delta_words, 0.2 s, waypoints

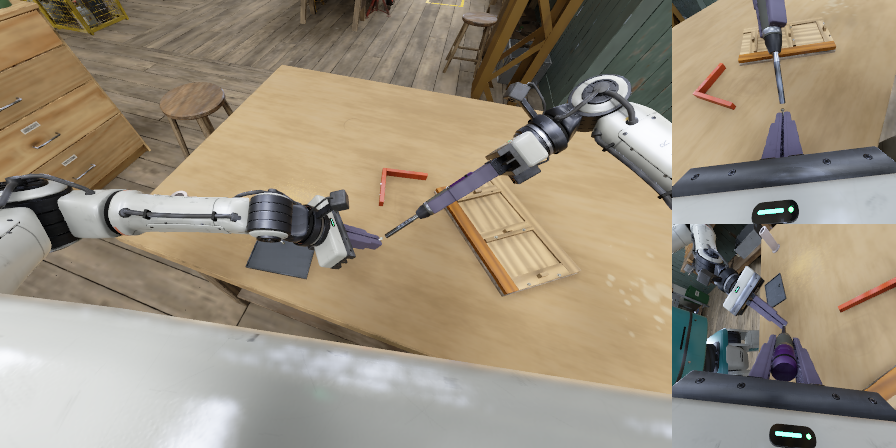R 197 374 292, -72 66 -20, 41 64 65, 29. L 83 470 260, 70 68 22, 29 0 -96, 2. Base. Camera 532, 0 84 55, 100 0 0

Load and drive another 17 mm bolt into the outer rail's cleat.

R up 1 close 29 L right 0 tipaway 0 close 1 B500500500
